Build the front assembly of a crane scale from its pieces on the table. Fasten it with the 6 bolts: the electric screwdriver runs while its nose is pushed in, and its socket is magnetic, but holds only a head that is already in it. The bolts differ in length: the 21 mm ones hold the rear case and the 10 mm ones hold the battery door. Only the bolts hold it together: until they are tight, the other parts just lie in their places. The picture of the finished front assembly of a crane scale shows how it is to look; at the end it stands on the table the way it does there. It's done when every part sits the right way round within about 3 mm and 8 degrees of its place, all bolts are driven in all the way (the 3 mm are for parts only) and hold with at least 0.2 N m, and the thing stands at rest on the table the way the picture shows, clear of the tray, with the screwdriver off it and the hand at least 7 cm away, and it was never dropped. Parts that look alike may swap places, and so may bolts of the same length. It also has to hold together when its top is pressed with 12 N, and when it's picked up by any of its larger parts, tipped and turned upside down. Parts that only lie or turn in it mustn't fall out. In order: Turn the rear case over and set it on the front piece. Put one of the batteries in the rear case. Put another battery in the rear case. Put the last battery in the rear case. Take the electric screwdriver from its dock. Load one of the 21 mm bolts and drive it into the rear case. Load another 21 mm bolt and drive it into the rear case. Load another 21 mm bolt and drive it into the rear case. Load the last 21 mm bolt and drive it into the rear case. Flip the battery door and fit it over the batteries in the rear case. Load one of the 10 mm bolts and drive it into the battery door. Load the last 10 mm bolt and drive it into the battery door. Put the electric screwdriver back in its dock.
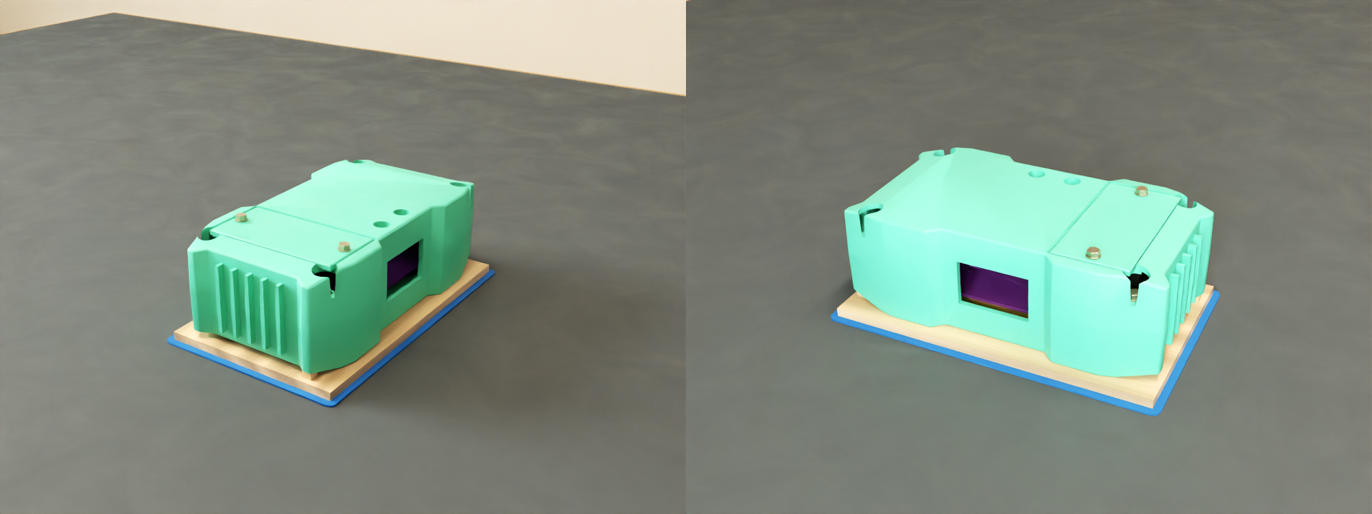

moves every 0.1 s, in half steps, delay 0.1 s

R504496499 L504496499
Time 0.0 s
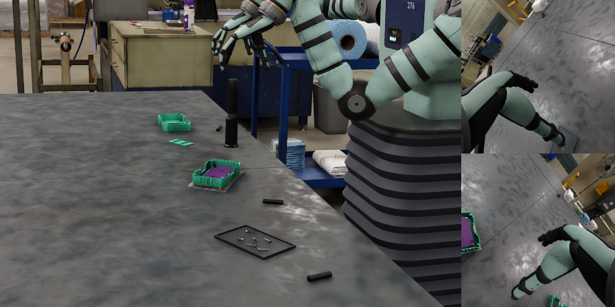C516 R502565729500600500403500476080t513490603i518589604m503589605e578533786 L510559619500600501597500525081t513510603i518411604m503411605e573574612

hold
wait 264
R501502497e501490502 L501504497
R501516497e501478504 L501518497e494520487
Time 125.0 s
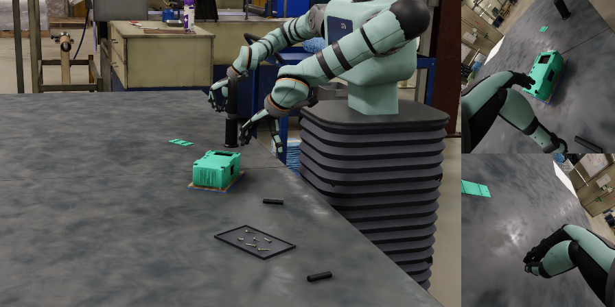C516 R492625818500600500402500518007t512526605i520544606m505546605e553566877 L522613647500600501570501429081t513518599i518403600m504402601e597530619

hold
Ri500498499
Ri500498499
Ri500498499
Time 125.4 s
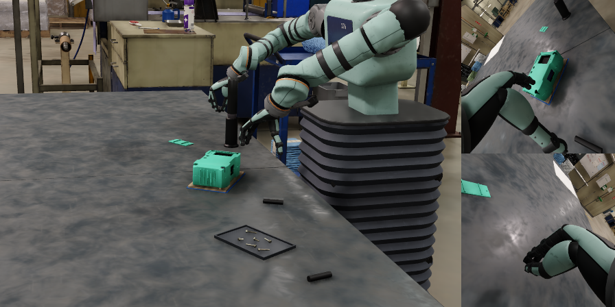C516 R492625818500600500402500518007t512526605i520544606m505546605e553566877 L522613647500600501570501429081t513518599i518403600m504402601e597530619

R502490499
R502474499
R500454500t503510498
R500432500i499499499
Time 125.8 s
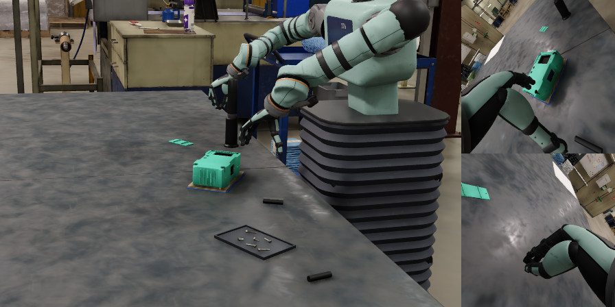C516 R492621818500600500402500518007t512526605i520544606m505546605e552564878 L522613647500600501570501429081t513518599i518403600m504402601e597530619

R502414499i499499499
R504404501i499498499
R505398503
R502396506
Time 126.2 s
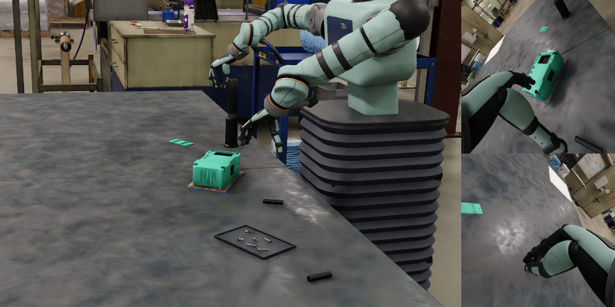C516 R492603818499600500402499518007t512526605i520544606m505546605e550549879 L522613647500600501570501429081t513518599i518403600m504402601e597530619

R501398504e514402491
R502402499e514464498
R503418501
R501442504i500498499
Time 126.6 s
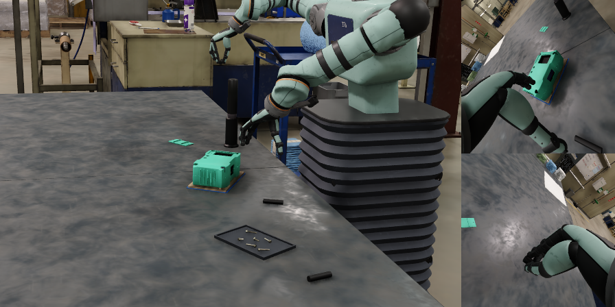C516 R492581818500600500402500518006t512526605i520544606m505546605e553530878 L523613647500600501570501429081t513518599i518403600m504402601e597529619

R501462504t502509498i500498499
Ri500498499
hold
Ri499499499
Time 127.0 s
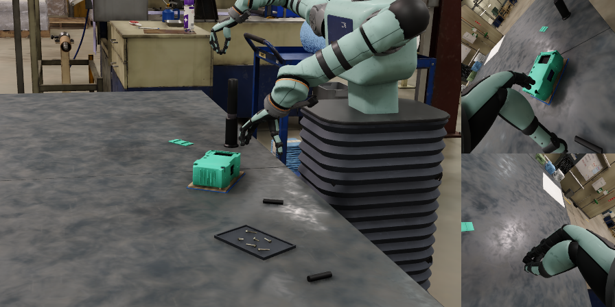C516 R492575818500600500402500518006t512526605i520544606m505546605e554531879 L522613647500600501570501429081t513518599i518403600m504402601e597529619

Ri499499499
Ri499499499
Ri500499499
Ri500499499
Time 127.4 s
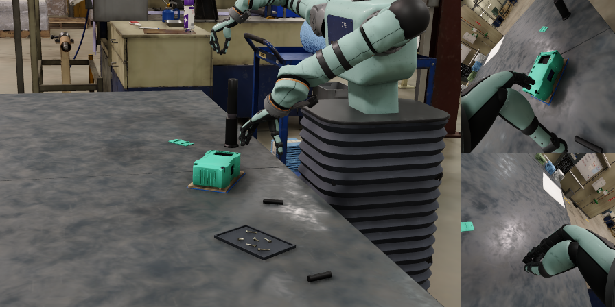C516 R492575818500600500402500518006t512526605i520544606m505546605e554531879 L522613647500600501570501429081t513518599i518403600m504402601e597529619

R503496501t501509498i500499499 B500502500
Ri500499499 B500508500
Ri500499499 B500518500
Ri500499499 B500530500
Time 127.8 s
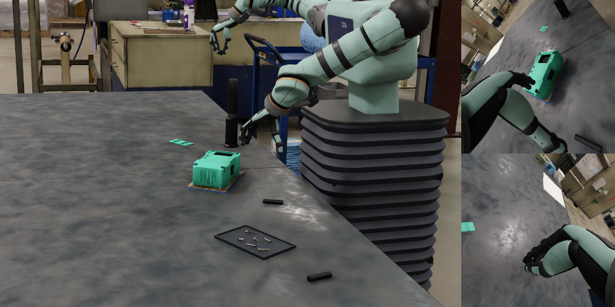C516 R492575817500600500402500518006t512526605i520544606m505546605e554531877 L523612646501600501570500429081t513518599i518403600m504402601e597529617

Ri500499499 B500540500
Ri500499499 B500549500
Ri499499499 B501556499
Ri499499499 B501561499
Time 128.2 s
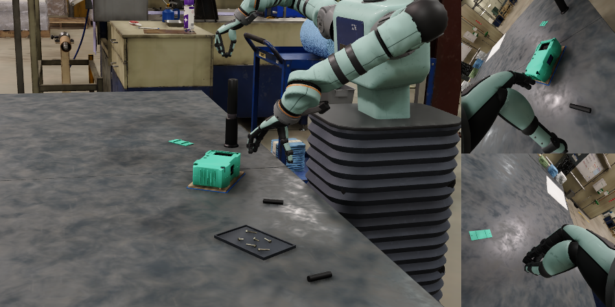C516 R497575797500600500402500518006t512526605i520544606m505546605e558530861 L528613626500600501570500429081t513518599i518403600m504402601e602529601

Ri500499499 B500564500
Ri500499499 B500565500
Ri500499499 B501564500
Ri500499499 B501561500
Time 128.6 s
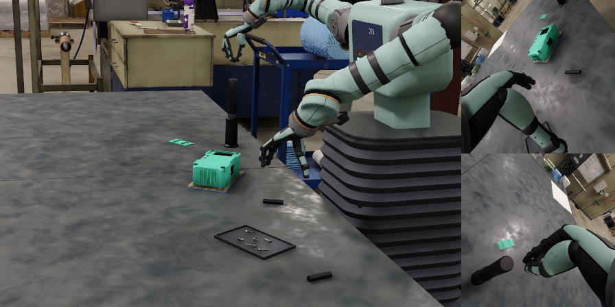C516 R504575770500600500402500519006t512526605i520544606m505546605e565531834 L534613599500600501570501429081t513518599i518403600m504402601e608529574

Ri500499499 B500557500
Ri500499499 B500550500
Ri499499499 B500542499
Ri499499499 B500533499
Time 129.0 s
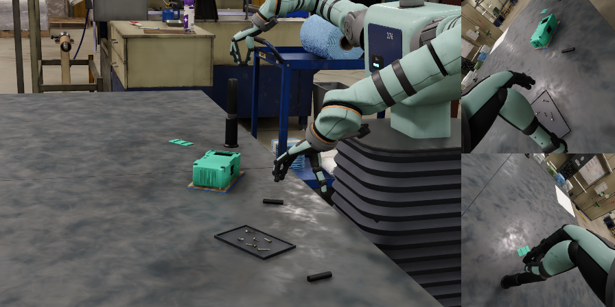C516 R510575746500600501402500519006t512526605i520543606m505546605e571531810 L540613575500600502570501429081t513518599i518403600m504402601e614529550

Ri499499499 B500522500
Ri500499499 B500510500
Ri500499499
Ri500499499
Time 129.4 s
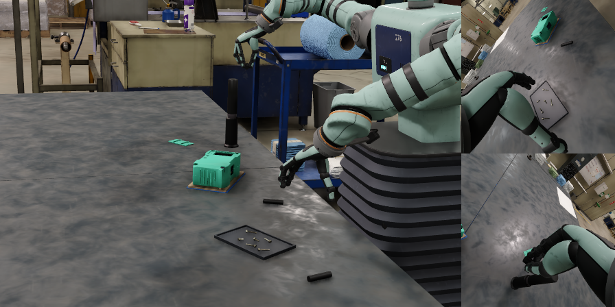C516 R512575739500600501402500519006t512526605i520544606m505546605e574532800 L542613568500600502570501429081t513518599i518403600m504402601e616529540

Ri500499499
Ri500499499
Ri500499499
Ri500499499
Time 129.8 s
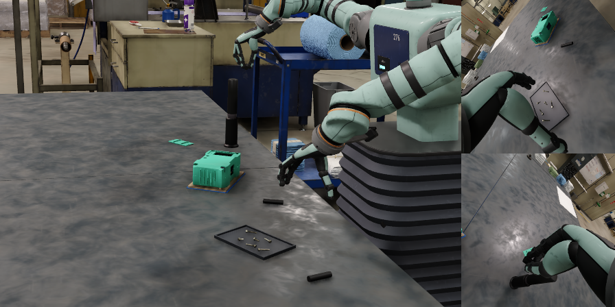C516 R512575740500600500402500519006t512526605i520544606m505546605e574531800 L542613569500600501570500429081t513518599i518403600m504402601e616529540

Ri500499499
Ri499499499
Ri499499499
Ri500499499
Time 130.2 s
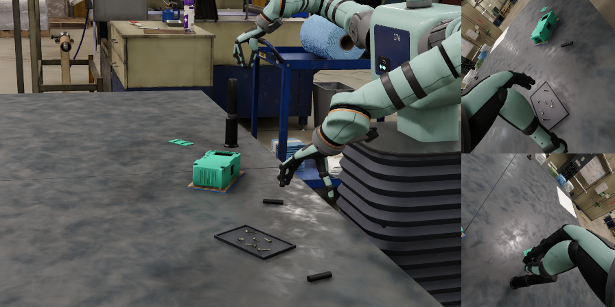C516 R512575740500600500402500519006t512526605i520544606m505546605e574531800 L542613569500600501570501429081t513518599i518403600m504402601e616529540

Ri500499499
Ri500499499
Ri500499499
Ri500499499
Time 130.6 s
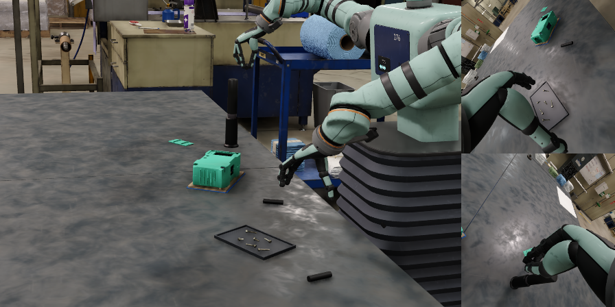C516 R512575740500600500402500519006t512526605i520544606m505546605e574531800 L542613569500600501570501429081t513518599i518403600m504402601e616529540

R500504494498492501500i500499499
R498516480496482501500i499499499
R493532465492468501500i499499499
R489544453487456500500i499499499e487530500
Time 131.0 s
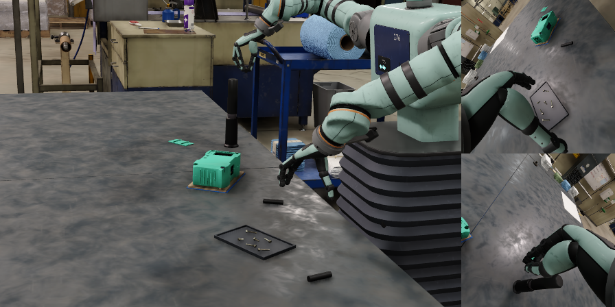C516 R511578736500600498400500509006t512526605i520544606m505546605e574531800 L542613569500600501570501429081t513518599i518403600m504402601e616529540

R486552446485448499500i500499499e480568502
R484560440483444499500i500499499e470602499 Le498498501
R483560436482442497500i500499499
R485560435484440495500i500499499
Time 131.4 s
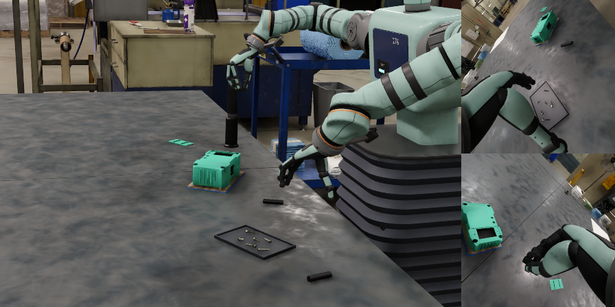C516 R508590723504599488405501470006t512526605i520544606m505546605e569543800 L542612568500600501570501429081t513518599i518403600m504402601e617530540

R487564435485440494500i500499499
R487562435485442492500i500499499
R485562434486442490500i500499499
R480562433489442491500i500499499e448582424
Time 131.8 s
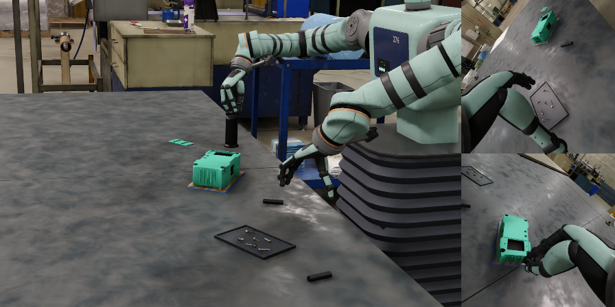C516 R505605709518597482427501432006t512526605i520543606m505546605e560565793 L542613569500600501570501429081t513518599i518403600m504402601e616529540

R480560433491444490500
R485556435492446488500
R491544446493456492500
R494528462496470495500i499500499
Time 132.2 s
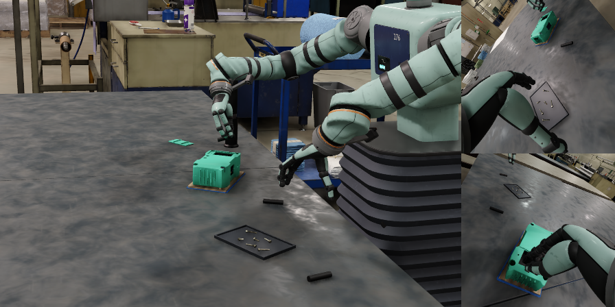C516 R501618695533593486461500408006t512526605i520543606m505546605e548580775 L542613569500600501570501429081t513518599i518403600m504402601e616528540

R498514480499484496500i499500499
Ri500499499
R503498501i500499499
R503498503499500503500i500499499
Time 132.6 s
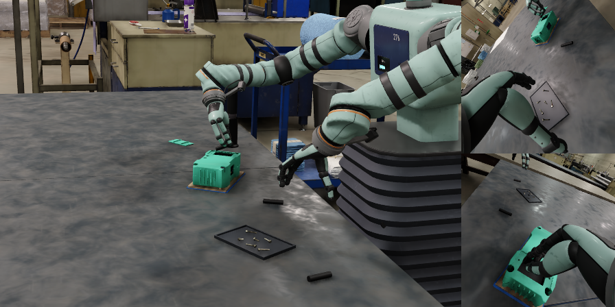C516 R501621691537592489472500404005t512526605i520543606m505546605e543582767 L542613568500600501570501429081t513518599i518403600m504402601e616528540

hold
hold
hold
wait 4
Rt502509498
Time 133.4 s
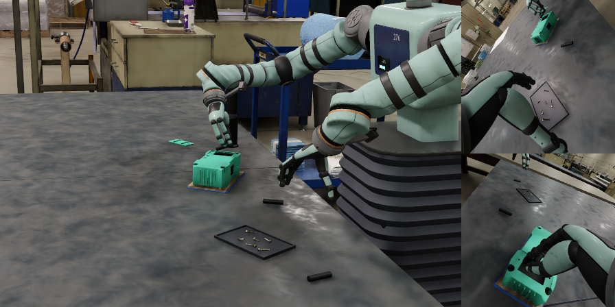C516 R501621691536593489472499404005t512526605i520543606m505546605e543583768 L542613568500600501570501429081t513518599i518403600m504402601e616528540

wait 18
Rt502508498
hold
hold
hold
R502500499502504499500
R501504497506512498500i500500499
R503508497508518499500i500500499
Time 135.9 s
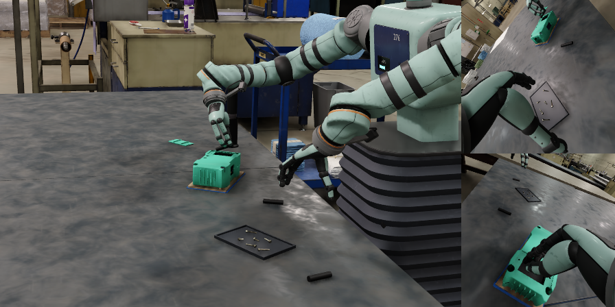C516 R501622691536593489469500405005t512526605i520543606m505546605e543583768 L542613569500600501570501429081t513518599i518403600m504402601e616528540

R503512497508522499500i500500499
R503514497506518500500i500500499
R502516499502510499500i500500499
R500514500500504500500i500500499
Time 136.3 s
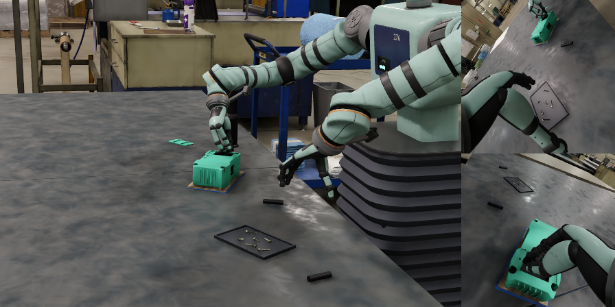C516 R501625690535593489457506410005t512526605i520543606m505546605e545583769 L542613568500600501570501429081t513518599i518403600m504402601e616528540

R497506503i500500499
R497502503i500500499m500497498
Ri500500499
Ri500500499
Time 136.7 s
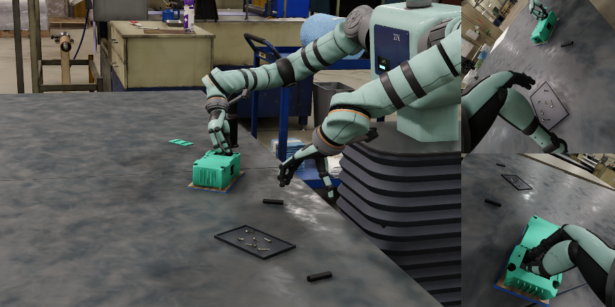C516 R500627690535593488456506411005t512526605i520543606m506546605e545584768 L542613568500600501570501429081t513518599i518403600m504402601e616528540

Ri500500499
Ri500500499
Ri500499499
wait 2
Ri500503501
Rt501503499i499500500m500499500
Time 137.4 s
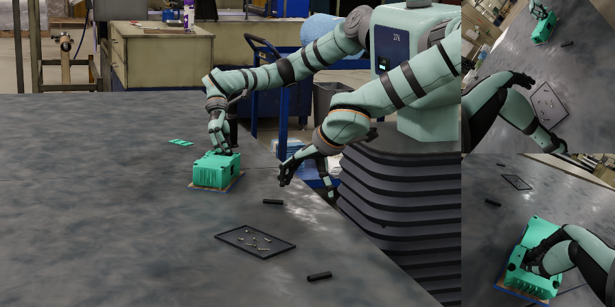C516 R500627690535593489456506411005t512526605i520543606m506546605e545584768 L542613568500600501570501429081t513518599i518403600m504402601e616528540

Rt500499500i500499500m500501500
Ri500499500
Rt500498500i500501500m500502500
Rt500497500m500503500
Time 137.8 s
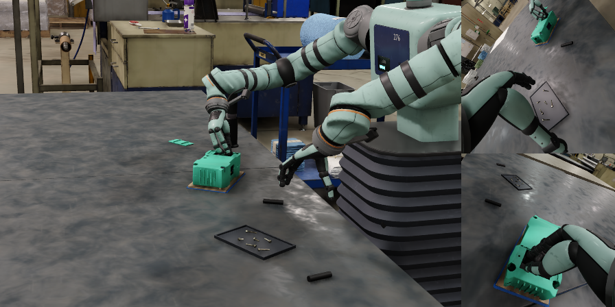C516 R500627690535593489456506410007t512526605i520544606m506546605e545584768 L542613568500600501570501429081t513518599i518403600m504402601e616528540

Rt500495500i499504500m500504500
Rt500495500i500512501m500505500
Ri500511500
Rt500497499i501507499
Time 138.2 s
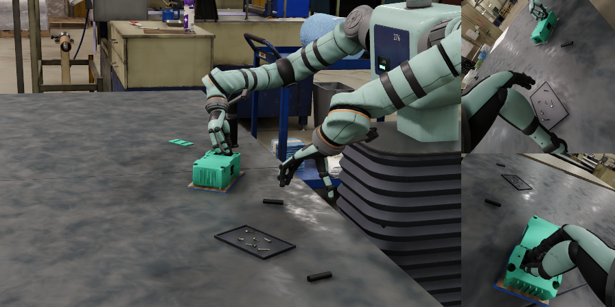C516 R500627690535593489456506410011t513524605i519545606m506551605e545584768 L542613568500600501570501429081t513518599i518403600m504402601e616528540

Ri501503498
hold
R501496502t500498500
hold
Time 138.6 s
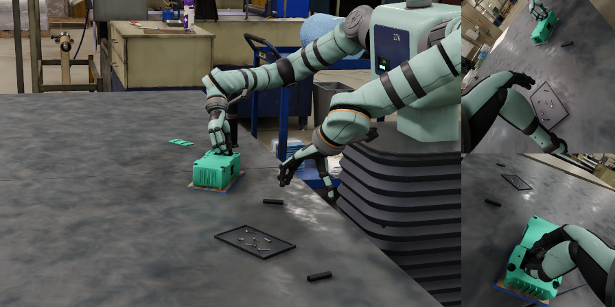C516 R500627690535593489456506410017t513523604i520553606m506553605e545584768 L542613568500600501570501429081t513518599i518403600m504402601e616528540

R503494501t500499501
R503492501
R501488502i500498500
R503488501502500506500t500503500i500499500
R504492501505500515500t500506499i499497499m499498500
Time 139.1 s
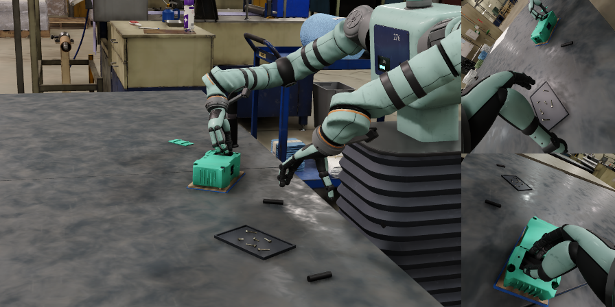C516 R500626690535593488456506410018t513522605i520553606m506553605e545584768 L542613569500600501570501429081t513518599i518403600m504402601e616528540

R507496502508498525500t501510498i499495499m499496499
R509498503510498530500t501513496i499493498m499494498
R511496501510500530500m500495498
R509496501508500531500t500508497i500496498m500495498
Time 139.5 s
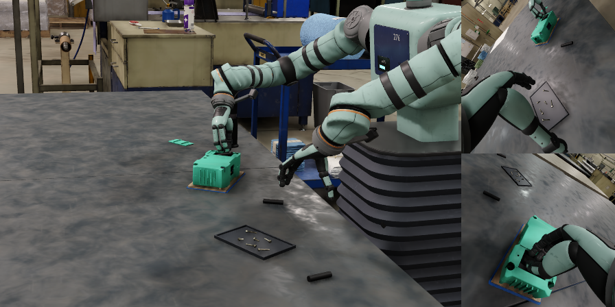C516 R501626690519598494456503410004t514531603i519547604m505549604e547583771 L542613568500600501570501429081t513518599i518403600m504402601e616528540

R505502503506498525500t500504499i500498499m500497499
R503508501505498515500t500505499i499497500m500497500
R498512501502500508500t501505499i499496500m500498500
R496510501i499496499
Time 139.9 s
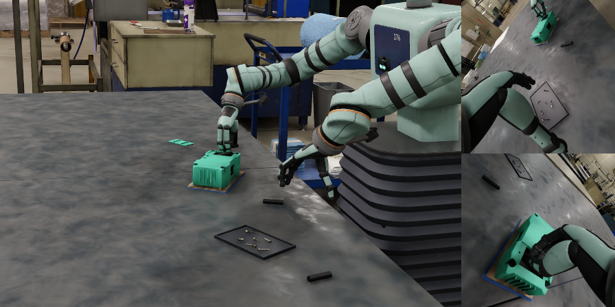C516 R501627691501600499456500410000t513537601i519545604m505545603e550585773 L542613569500600501570501429081t513518599i518403600m504402601e616528540

R495508504t500502500i500497499m500499500
R493502504t500503499i500496499m500498500
R503496501t501505498m500497499
Rt501506498m500497499
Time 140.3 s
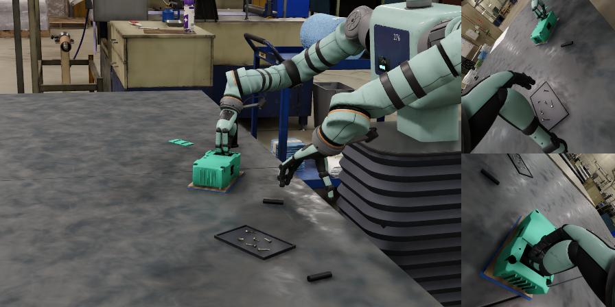C516 R499629691500600500456500410000t513537602i519544604m505544603e550586773 L542613568500600501570501429081t513518599i518403600m504402601e616528540

Rt501507497i499496498m500497498
Rt501508497i499495498m500497499
hold
Rt499493503i500503501m500504502
Rt499493503
hold
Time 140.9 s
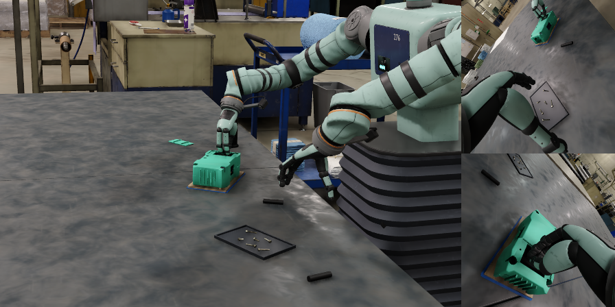C516 R500628691500600500456500410000t513537602i520544605m505543604e550586773 L542613568500600501570501429081t513518599i518403600m504402601e616528540

Rm500502501
R501498502
R493500504
R487502506
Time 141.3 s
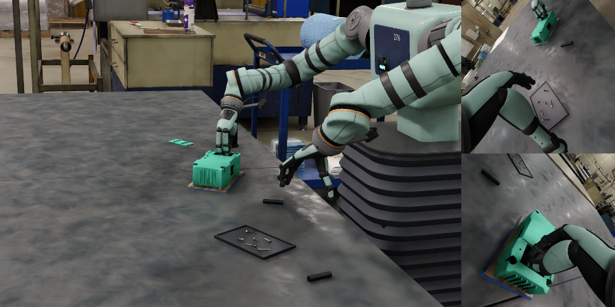C516 R500628691500600500456500410002t512532604i520546605m505547605e550586773 L542613568500600501570501429081t513518599i518403600m504402601e616528540

R491500505
hold
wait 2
Rt500498501
hold
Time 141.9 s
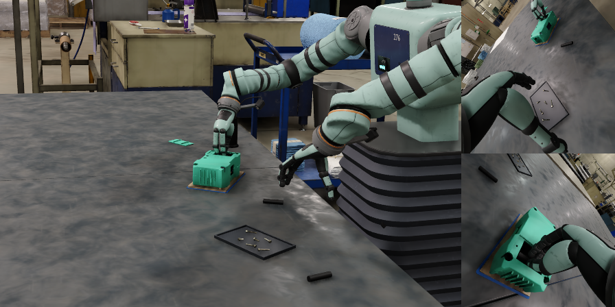C516 R498629691500600500456500410002t513532604i520546605m505547605e550586772 L542613568500600501570501429081t513518599i518403600m504402601e616528540

hold
hold
R501490502t500497500i500501500
R501478502
R495468504t500493500i500505500m500505500
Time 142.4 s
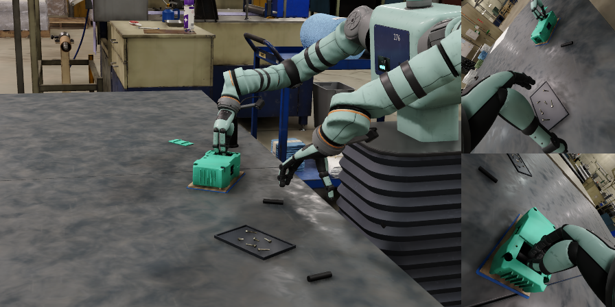C516 R498628691500600500456500410003t513532605i520547605m505547605e549585772 L542613568500600501570501429081t513518599i518403600m504402601e616528540

R484466508i500506500m500506500
R480468509t500497500
R482470508t500494500i500507500m500507500
R486478509
